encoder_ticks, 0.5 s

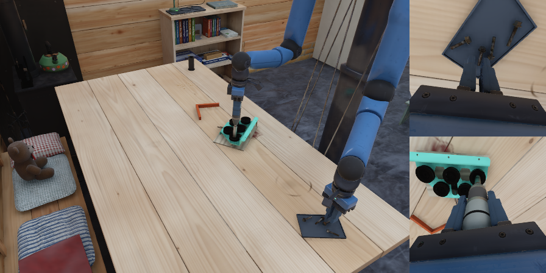R joints -11 2 99 0 -101 51, 442 -147 189, 1 0 -100, 64 77 0, 36. L joints 30 6 68 0 -73 150, 401 398 42, 1 0 -100, 0 -100 0, 13. Torso joints 843. Base. Camera 1120 784 891, -39 -70 -60, -88 48 1
1925,2072,3177,2047,897,2626,36,2384,2115,2818,2048,1213,3758,13,843,0,0,2048

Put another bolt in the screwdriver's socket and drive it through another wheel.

1925,2077,3255,2050,818,2627,0,2384,2132,2752,2048,1262,3770,13,843,0,0,2048
